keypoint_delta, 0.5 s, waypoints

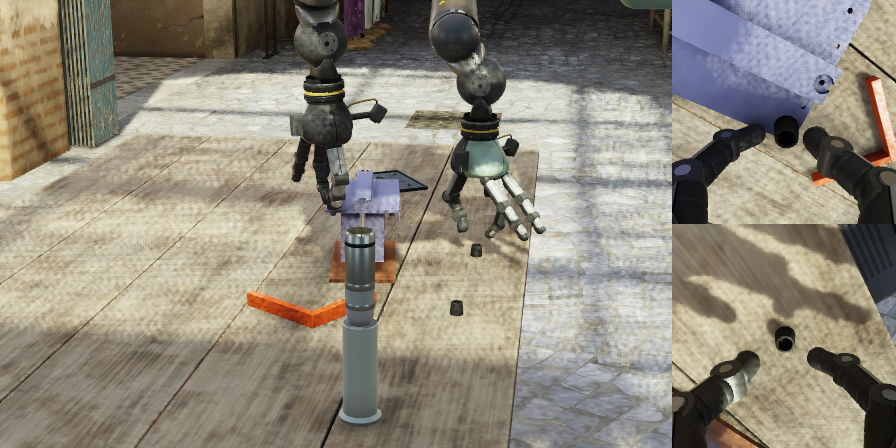R 223 518 1690, 0 100 0, 75 0 -66, 34, tips 0 -27 145, 23 102 129, 0 25 146, -23 103 129. L -11 437 1578, 5 100 2, 32 0 -95, 27, tips 0 23 145, 23 -101 130, 0 -21 147, -23 -102 130. Camera 568, 0 29 96, 100 1 0

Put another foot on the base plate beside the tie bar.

R500507500498499503504499497t500500500i500499501m500500500r500499500 L500500500501500496498500504t500500500i500498499m500500500r500499500
